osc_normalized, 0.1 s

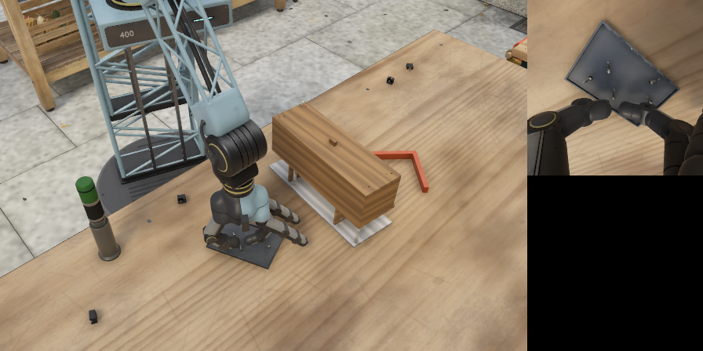R 763 25 790, -1 1 -100, 19 98 1, 8, tips 0 -17 158, 30 125 157, 0 15 160, -30 124 157. Base. Camera 1377 -184 1638, -65 28 -71, 39 92 0

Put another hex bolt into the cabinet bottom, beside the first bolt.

[0.000, 0.000, -0.004, 0.000, 0.000, -0.014, 0.89, 0.000, 0.000, 0.000, 0.000, 0.000, 0.000, 0.000, 0.000, 0.000, 0.000, 0.000, 0.000, 0.000, 0.000, 0.000]
